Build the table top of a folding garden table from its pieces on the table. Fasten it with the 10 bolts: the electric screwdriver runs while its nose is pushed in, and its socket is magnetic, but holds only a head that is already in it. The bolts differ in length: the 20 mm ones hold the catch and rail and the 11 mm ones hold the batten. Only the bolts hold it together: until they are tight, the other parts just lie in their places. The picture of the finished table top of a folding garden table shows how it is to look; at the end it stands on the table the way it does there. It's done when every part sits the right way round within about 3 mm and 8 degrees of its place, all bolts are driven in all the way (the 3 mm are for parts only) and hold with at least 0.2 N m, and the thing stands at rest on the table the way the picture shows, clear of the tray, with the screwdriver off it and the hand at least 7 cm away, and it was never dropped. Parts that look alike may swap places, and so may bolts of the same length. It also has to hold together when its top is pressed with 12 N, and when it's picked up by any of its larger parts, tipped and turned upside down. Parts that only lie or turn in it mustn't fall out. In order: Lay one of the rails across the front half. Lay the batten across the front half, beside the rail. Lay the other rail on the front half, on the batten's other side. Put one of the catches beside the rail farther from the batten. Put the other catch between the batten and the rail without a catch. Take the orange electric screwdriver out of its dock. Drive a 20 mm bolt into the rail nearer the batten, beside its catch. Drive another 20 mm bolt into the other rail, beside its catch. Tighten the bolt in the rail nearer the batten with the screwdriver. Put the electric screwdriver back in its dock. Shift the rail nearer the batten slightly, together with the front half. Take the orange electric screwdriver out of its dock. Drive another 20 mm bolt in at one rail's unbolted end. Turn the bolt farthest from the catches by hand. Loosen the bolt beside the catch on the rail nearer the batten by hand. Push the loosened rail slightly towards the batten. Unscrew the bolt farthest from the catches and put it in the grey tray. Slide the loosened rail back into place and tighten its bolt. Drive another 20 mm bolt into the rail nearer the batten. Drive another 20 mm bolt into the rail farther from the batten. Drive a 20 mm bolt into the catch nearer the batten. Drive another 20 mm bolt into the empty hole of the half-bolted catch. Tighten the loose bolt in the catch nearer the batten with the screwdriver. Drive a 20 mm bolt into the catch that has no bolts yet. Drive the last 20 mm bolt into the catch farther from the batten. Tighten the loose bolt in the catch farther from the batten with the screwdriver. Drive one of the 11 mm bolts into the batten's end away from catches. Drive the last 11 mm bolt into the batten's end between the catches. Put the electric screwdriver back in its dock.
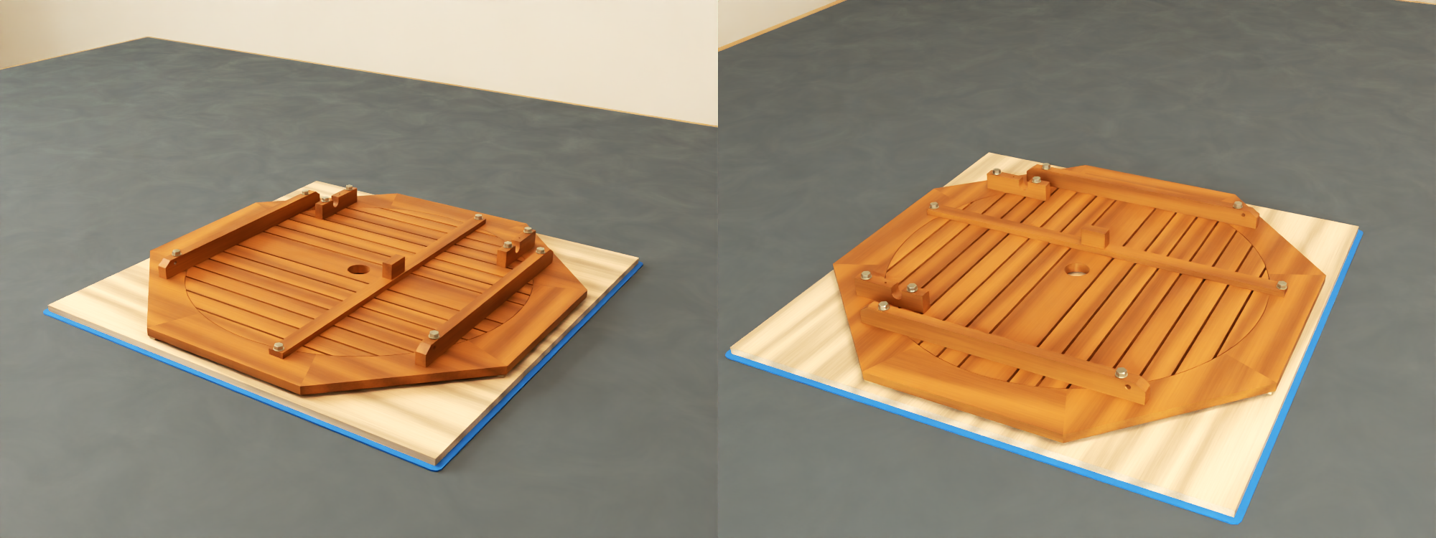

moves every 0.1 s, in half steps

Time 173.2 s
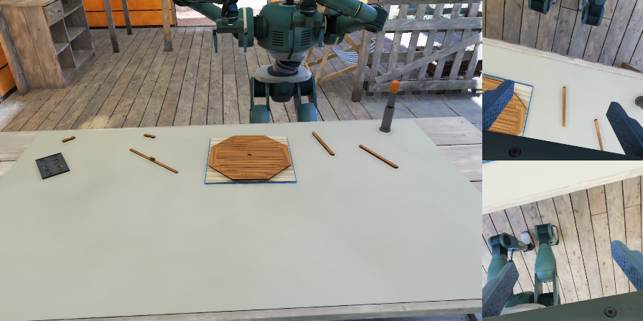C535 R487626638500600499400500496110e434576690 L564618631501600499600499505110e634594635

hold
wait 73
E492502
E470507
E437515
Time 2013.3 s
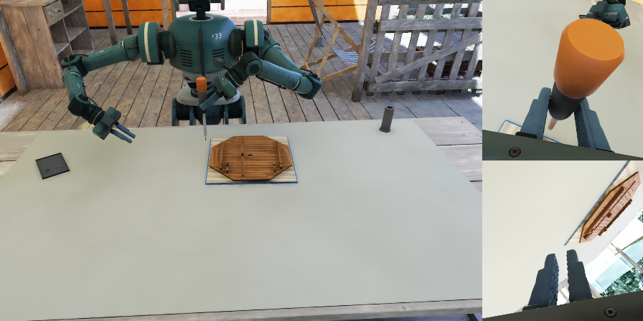C535 R398675542579560486552447567012e328632618 L467639536423561484479499598029e563642583

R410514498543534526500 L597510487
R410514498541538528500 L597510487
R412514500539540528500 L599508485500498500500
R412514498535542526500 L597508485
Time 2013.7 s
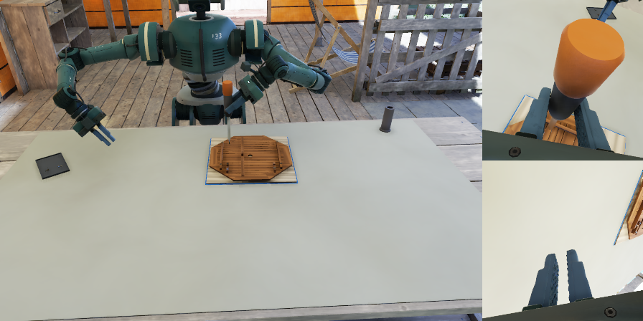C535 R378678541561578487577445532012e326625620 L489641533423561483478499598029e574641594

R414514496533544524500 L595510484
R416516494531544523500 L591510484
R420516494529546525500 L587512484
R422516496529548525500 L585516486
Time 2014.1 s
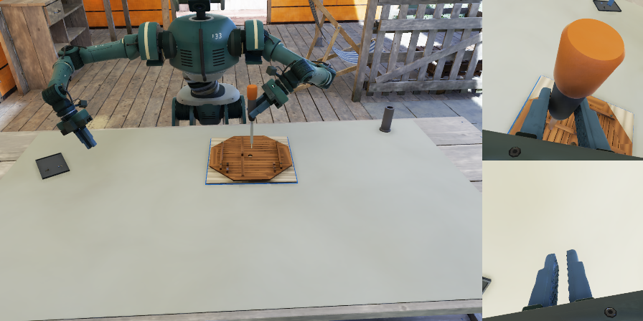C535 R360681540541591489590458491012e326624620 L508644529422561483478499598029e580640602

R422516498527548523500 L585522488
R424518500523550523500 L575530490
R426518498521552525500 L562536491
R426522498519552525500 L542540494
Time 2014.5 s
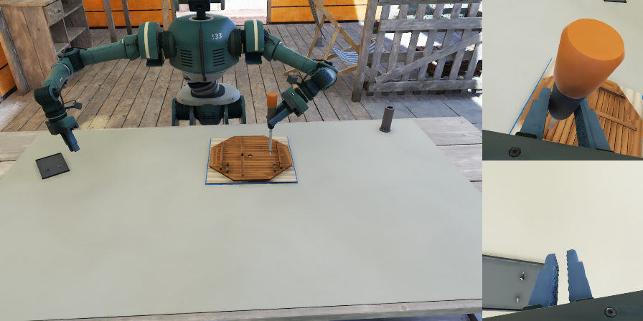C535 R343685539521598493584479451012e327625618 L524651527423561483478499598029e583640608

R428526499517550523500 L524538495
R436532499513548523500 L510528498
R446534499511544521500 L504514500
R464536500507534516500 L500506500
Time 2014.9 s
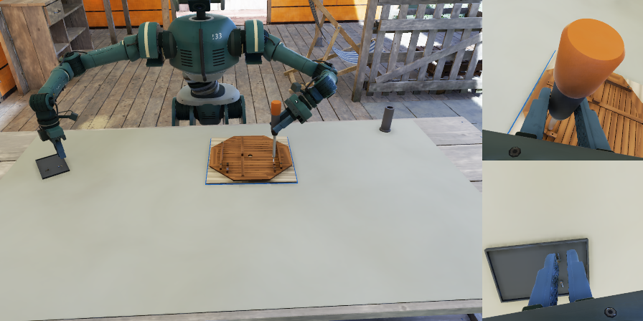C535 R330692539504600499564497423012e328629615 L526656527423561483478499598029e583641609

R480534499506522510500
R490524500502510504500 L500498500
R496514500500504502500
hold
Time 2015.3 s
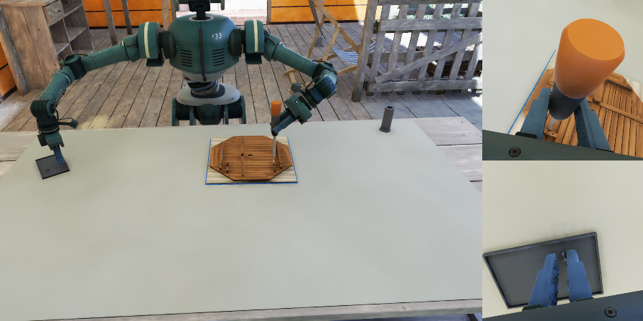C535 R328697539500600500558500418012e329631614 L526656527423561483478499598029e583641609

hold
hold
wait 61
R500502500500498500500 L500500502
R500506500500496500500 L502502504
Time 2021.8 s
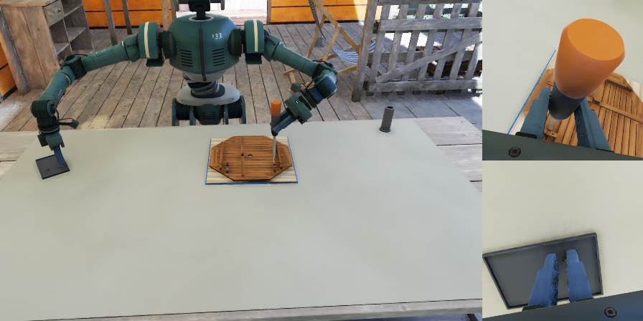C535 R328697539500600500558500419012e329631614 L526657527423561483478499598029e583641609

R500508502500496500500 L502502506
R500510502500496500500 L502502508
R500510500500494500500 L502504510
R502510500500494500500 L504504508
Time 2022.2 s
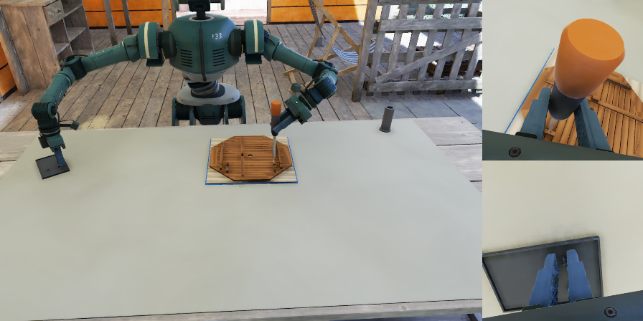C535 R328699539500600500561500421012e329632613 L526657529423561483478499598029e584641611

R502508500500496500500 L504504506
R500508500 L502504504
R498508500
R500508502
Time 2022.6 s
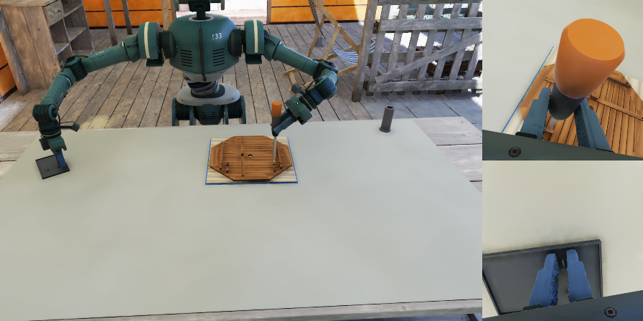C535 R328701539500600500563500422012e329632613 L527658529423561483478499598029e585641612

R500508500 L500500500
R500508500
R500508500
R500500500
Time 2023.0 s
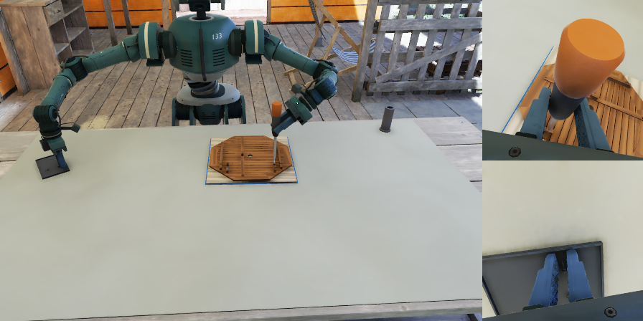C535 R328702539500600500563500422012e329633613 L527659529423561483478499598029e585641612

hold
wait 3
R500500500500500500488
hold
hold
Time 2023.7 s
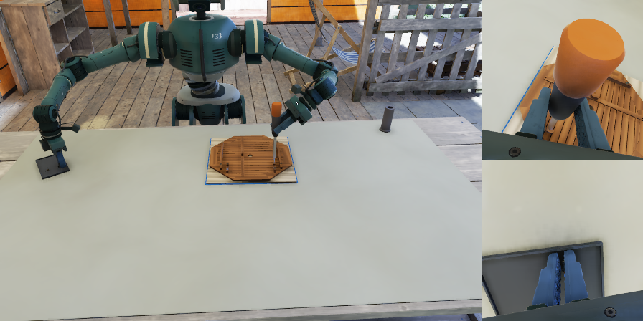C535 R328702539500600500563500422002e329633613 L527659529423561483478499598029e585641612

hold
hold
hold
hold
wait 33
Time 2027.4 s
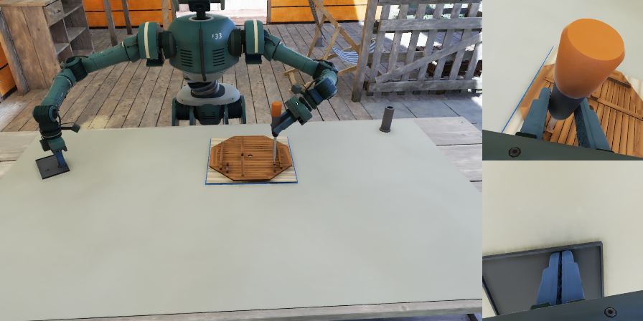C535 R328702539500600500563500422002e329633613 L527659529423561483478499598029e585641612

L500502500
L500504500
L500506500
L500508500
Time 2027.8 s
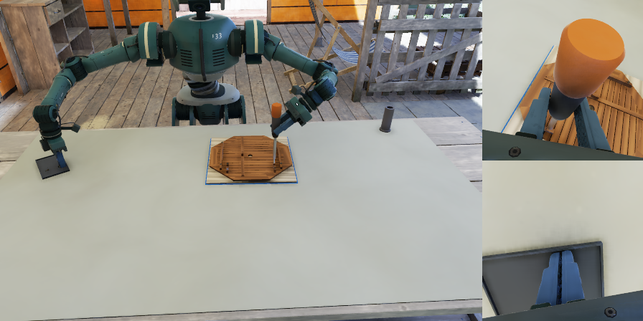C535 R328702539500600500563500422002e329633613 L527660529423561483478499598029e584642612

L500508500
L500508502
L500508502
L500508500
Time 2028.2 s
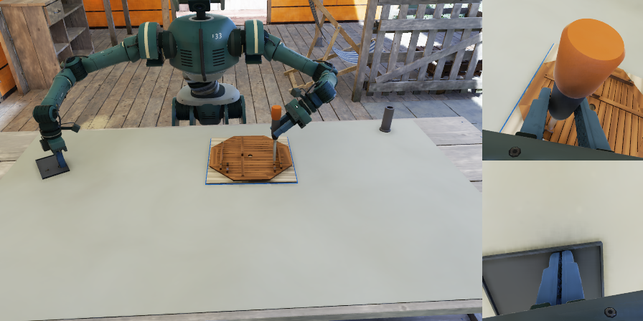C535 R328702539500600500563500422002e329633613 L527662529423561483478499598029e584642613

L500508500
L500508500
L502508500
L500510500
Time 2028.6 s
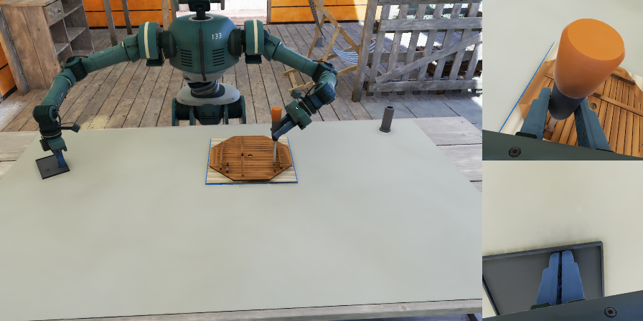C535 R328702539500600500563500422002e329633613 L527663529422561483478499598029e584643613

L500498500
hold
hold
hold
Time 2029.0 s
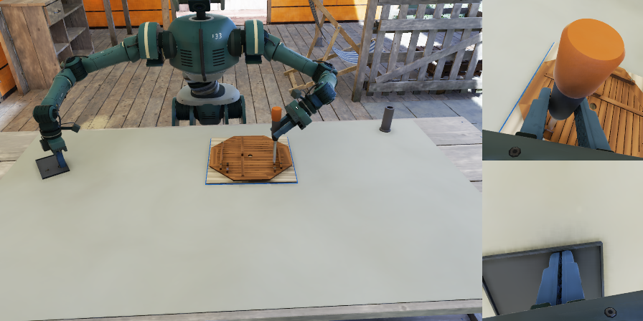C535 R328702539500600500563500422002e329633613 L527663529423561483478499598029e584643613

hold
hold
hold
hold
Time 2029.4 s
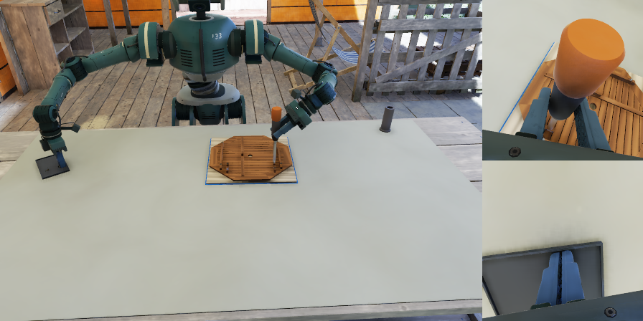C535 R328702539500600500563500422002e329633613 L527663529423561483478499598029e584643613

hold
hold
hold
hold
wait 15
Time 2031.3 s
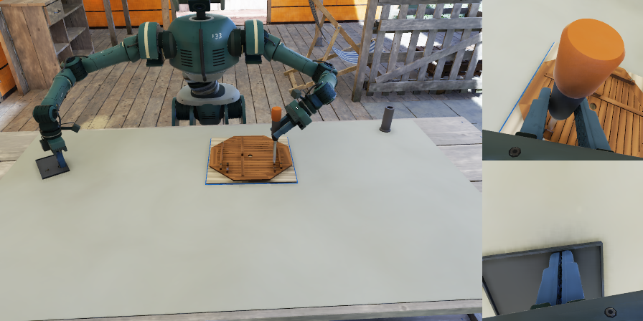C535 R328702539500600500563500422002e329633613 L527663529423561483478499598029e584643613

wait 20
L500500500
L500504500
L500508500
L500510500
L500510500
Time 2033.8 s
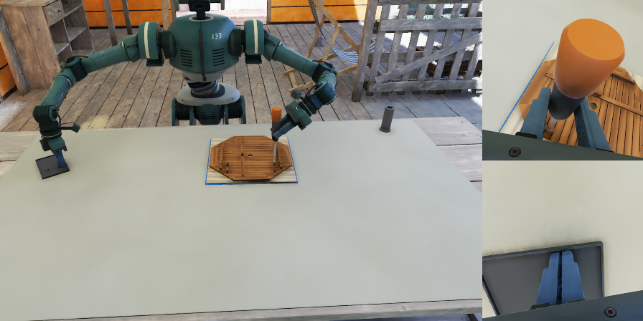C535 R328702539500600500563500422002e329633613 L527663529422561483478499598029e584643613

hold
hold
L498510500
hold
